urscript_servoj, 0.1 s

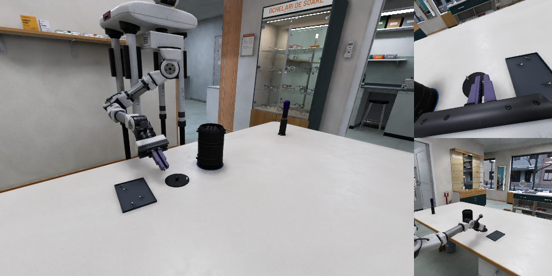R joints 117 57 -105 115 -129 30 8, 693 -297 56, 88 0 -47, -3 -100 -6, 6. Torso joints 652. Base. Camera 1242 -581 377, -71 62 -34, 65 76 3
servoj([2.0429, 1.0005, -1.8303, 2.0070, -2.2478, 0.5320, 0.1332])
rq_move(241)
set_torso([0.652])
set_base([0.000, 0.000, 0.0000])

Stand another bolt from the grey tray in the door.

servoj([2.0354, 0.9954, -1.9020, 1.9623, -2.3105, 0.4105, 0.0987])
rq_move(247)
